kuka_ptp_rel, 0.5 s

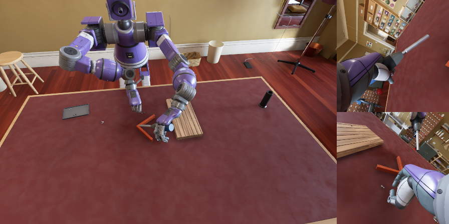R joints 128 18 -116 116 43 -70 105, 476 34 27, 0 0 -100, 98 18 0, 2, tips 18 34 107, 18 59 108, 7 44 74, -10 40 66. L joints 106 22 -47 42 86 -52 -72, 787 155 156, 51 -4 -86, -38 89 -27, 0, tips 19 -67 115, 22 -75 125, 5 -43 121, -13 -61 121. Torso joints 329. Base. Camera 1219 94 789, -67 11 -73, 15 99 2

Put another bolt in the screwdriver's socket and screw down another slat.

R: PTP_REL {A1 0.47, A2 0.08, A3 0.21, A4 0.27, A5 0.38, A6 -0.17, A7 -0.09}
R: GRIP(1.4)
L: PTP_REL {A1 -0.18, A2 -2.62, A3 -5.37, A4 7.78, A5 -6.05, A6 4.13, A7 13.21}
L: SET_thumb({thumb_x 1.0, thumb_y -0.1, thumb_z 0.0})
SET_torso({t1 -2.9})
